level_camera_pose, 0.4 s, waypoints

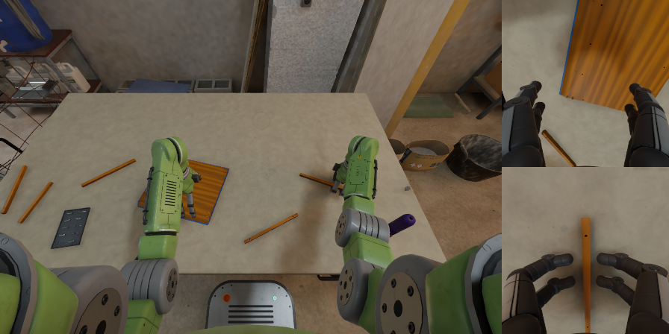R 369 790 431, -1 100 -1, -38 -2 -92, 30, tips 18 -23 131, 18 23 130, -18 23 130, -18 -23 131. L -217 690 339, 0 100 0, 0 0 100, 126, tips 18 74 147, 18 -74 147, -18 -74 147, -18 74 147. Base. Head 0 56. Camera 1559, 0 83 56, 100 0 0
R592698358499600499462498408030t500500500i500500500m500500500r500500500 L446673335500600500500500600126t500500500i500500500m500500500r500500500 B500500500 E500500

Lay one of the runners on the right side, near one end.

R592701357500600500462500408031
